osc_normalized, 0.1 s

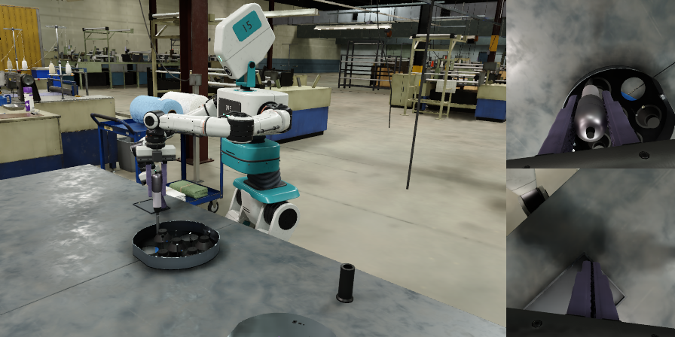R 420 -74 781, -28 20 -94, 59 81 0, 2. L 523 185 933, 1 0 -100, -98 20 -1, 36. Base. Camera 932 1531 1409, -49 -83 -27, -86 50 3

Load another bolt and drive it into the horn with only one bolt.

[-0.001, 0.008, 0.038, -0.012, -0.030, 0.092, 0.92, -0.005, -0.006, 0.071, 0.000, 0.000, 0.000, 0.99, 0.000, 0.000, 0.000]
